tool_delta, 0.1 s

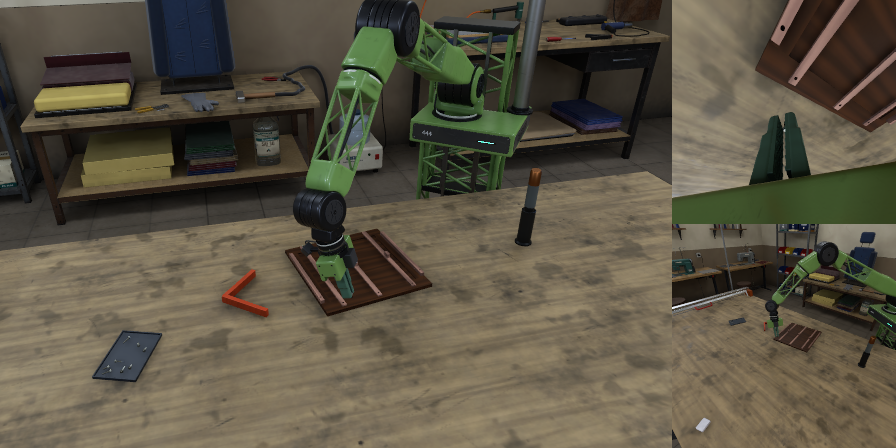R 25 815 1065, 27 96 -3, 32 -6 94, 6. Base. Camera 874, 0 50 87, 100 1 0

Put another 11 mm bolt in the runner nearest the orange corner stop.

R514516499496507468494 B500500500
